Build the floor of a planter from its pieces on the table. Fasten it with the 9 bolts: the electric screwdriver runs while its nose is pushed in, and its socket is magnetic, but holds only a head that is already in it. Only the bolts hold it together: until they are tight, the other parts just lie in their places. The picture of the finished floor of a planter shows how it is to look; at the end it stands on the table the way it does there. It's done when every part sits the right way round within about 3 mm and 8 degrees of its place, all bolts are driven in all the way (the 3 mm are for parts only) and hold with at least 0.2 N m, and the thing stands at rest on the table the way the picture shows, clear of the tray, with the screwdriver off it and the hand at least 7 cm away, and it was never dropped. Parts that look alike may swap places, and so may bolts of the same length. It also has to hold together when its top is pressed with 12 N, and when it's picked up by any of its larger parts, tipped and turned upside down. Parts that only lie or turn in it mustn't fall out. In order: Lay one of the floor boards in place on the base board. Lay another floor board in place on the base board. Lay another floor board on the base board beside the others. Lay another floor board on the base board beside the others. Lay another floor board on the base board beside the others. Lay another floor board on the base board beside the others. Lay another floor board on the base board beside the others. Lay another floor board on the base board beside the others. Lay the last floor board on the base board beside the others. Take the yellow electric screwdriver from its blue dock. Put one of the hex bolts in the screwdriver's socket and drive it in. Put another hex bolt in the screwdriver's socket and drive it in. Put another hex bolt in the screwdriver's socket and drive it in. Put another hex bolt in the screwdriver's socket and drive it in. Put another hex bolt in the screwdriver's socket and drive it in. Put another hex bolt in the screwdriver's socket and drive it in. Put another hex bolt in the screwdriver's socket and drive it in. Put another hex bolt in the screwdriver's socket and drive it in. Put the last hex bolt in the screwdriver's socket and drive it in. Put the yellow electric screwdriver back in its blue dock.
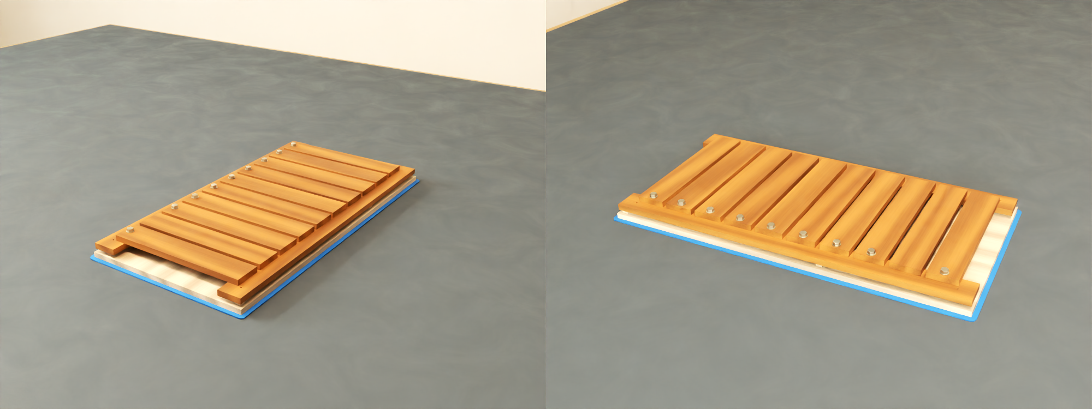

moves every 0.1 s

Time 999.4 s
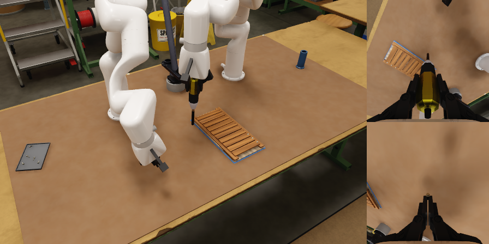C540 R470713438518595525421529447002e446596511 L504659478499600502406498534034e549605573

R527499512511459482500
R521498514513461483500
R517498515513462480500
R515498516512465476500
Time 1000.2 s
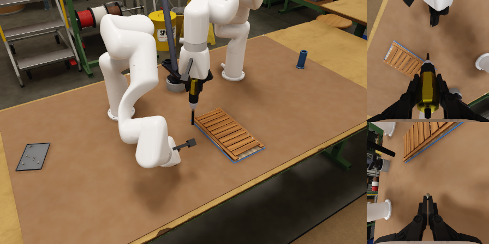C540 R487711452525562574542563434002e453611491 L504659478499600501406498534034e549605573

R515498515509479462500
R516497515508482460500
R516496517507484459500e497521479
R516496520507486458500
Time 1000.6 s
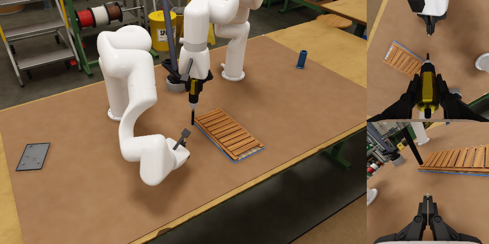C540 R494710459532536588585530457002e451619481 L504659478499600502406498534034e549605573

R518496525506489463500
R517497529505492472500
R518497532503495482500
R514500530
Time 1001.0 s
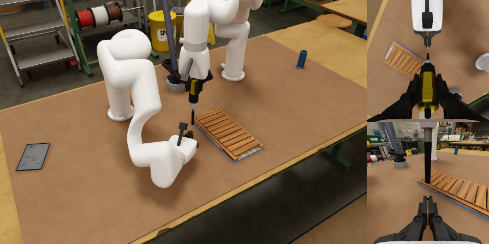C540 R500709470532519593595501467002e451623478 L504659478499600502406498534034e549605573

R509500522
R504500511500500500500
R500500501
hold
hold
